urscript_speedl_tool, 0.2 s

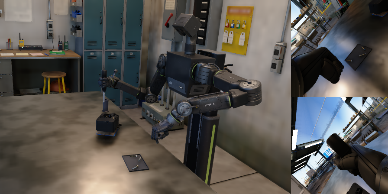R -216 416 1699, 37 -9 -93, -92 -15 -35, 0, tips 29 52 88, 16 29 62, 5 30 63, -7 23 59, -17 23 59. L 92 554 1180, -3 100 1, 100 3 7, 0, tips 18 -37 67, 15 -40 104, 5 -37 62, -9 -34 55, -19 -33 50. Base. Camera 699, 2 28 96, 100 -6 0

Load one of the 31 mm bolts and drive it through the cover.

speedl(in_tool([0.000, 0.000, 0.000, 0.00, 0.00, 0.00]), a=5) # right
rq_move(255) # right
set_thumb([0.000, 0.000, 0.000]) # right
set_index([0.000, 0.000, 0.000]) # right
set_middle([0.000, 0.000, 0.000]) # right
set_ring([0.002, 0.000, 0.005]) # right
set_little([0.000, 0.000, 0.000]) # right
speedl(in_tool([0.000, 0.000, 0.000, 0.00, 0.00, 0.00]), a=5) # left
rq_move(255) # left
set_thumb([-0.005, 0.000, 0.041]) # left
set_index([-0.007, -0.047, 0.012]) # left
set_middle([0.000, 0.000, 0.000]) # left
set_ring([0.000, 0.000, 0.000]) # left
set_little([0.000, 0.000, 0.000]) # left
set_base([0.000, 0.000, 0.00])
